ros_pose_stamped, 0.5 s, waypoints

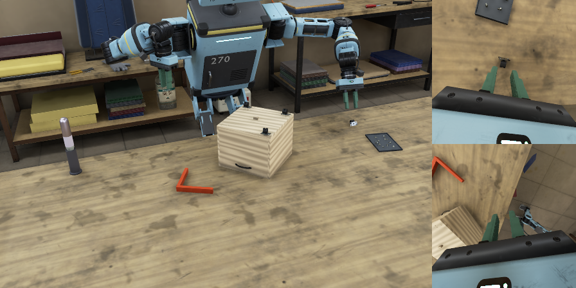R 458 -382 1043, 0 -1 -100, -86 -51 0, 23. L 513 431 838, 46 -9 -88, -19 -98 0, 30. Base. Camera 2043 -633 1622, -85 24 -47, 29 96 -5
right_pose: {position: {x: 0.4576, y: -0.3816, z: 1.0430}, orientation: {x: 0.869, y: -0.495, z: 0.004, w: 0.001}}
right_gripper: {position: 0.0235}
left_pose: {position: {x: 0.5126, y: 0.4314, z: 0.8377}, orientation: {x: 0.967, y: -0.091, z: 0.239, w: 0.024}}
left_gripper: {position: 0.0295}
base: {forward: 0.0000, left: 0.0000, turn_left: 0.000}

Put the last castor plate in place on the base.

right_pose: {position: {x: 0.4578, y: -0.3815, z: 1.0429}, orientation: {x: 0.869, y: -0.495, z: 0.003, w: 0.002}}
left_pose: {position: {x: 0.5336, y: 0.4283, z: 0.7791}, orientation: {x: 0.966, y: -0.091, z: 0.240, w: 0.020}}
